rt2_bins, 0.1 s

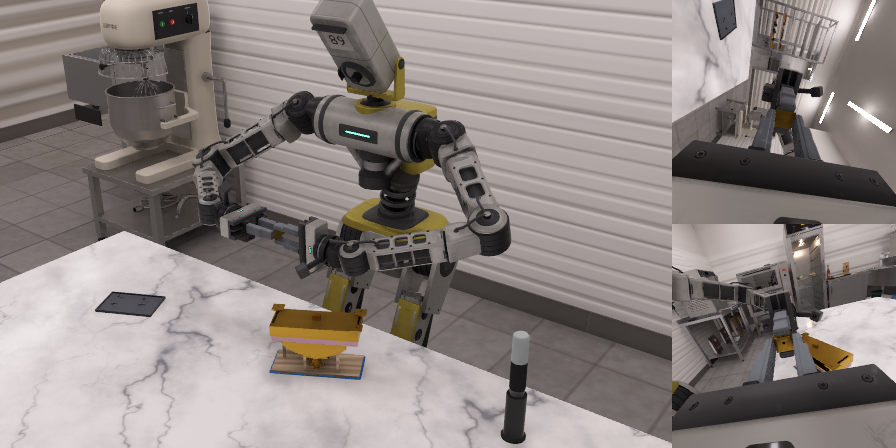R 410 -12 249, 0 100 0, 100 0 0, 25. L 409 7 248, 2 -100 0, 1 0 100, 25. Base. Camera 1642 1181 1031, -71 -58 -41, -63 78 -2

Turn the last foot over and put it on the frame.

0 128 128 128 128 128 128 153 128 128 128 128 128 128 221 128 128 128
